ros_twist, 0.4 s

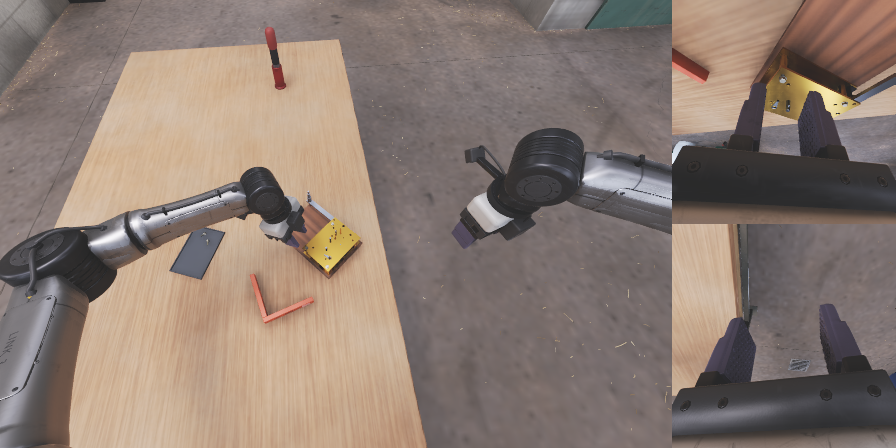R 451 -251 271, 0 0 -100, 46 -89 0, 60. L 505 116 107, -10 -26 -96, 94 -35 0, 32. Base. Head 2 62. Camera 224 2 704, 47 2 -88, 3 -100 0

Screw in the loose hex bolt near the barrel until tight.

right_twist: {linear: {x: 0.000, y: 0.000, z: 0.000}, angular: {x: 0.00, y: 0.00, z: 0.00}}
right_gripper: {position: 0.060}
left_twist: {linear: {x: 0.001, y: -0.006, z: -0.008}, angular: {x: 0.06, y: 0.00, z: 0.75}}
left_gripper: {position: 0.016}
cmd_vel: {linear: {x: 0.000, y: 0.000}, angular: {z: 0.000}}
head: {pan: 0.00, tilt: 0.00}
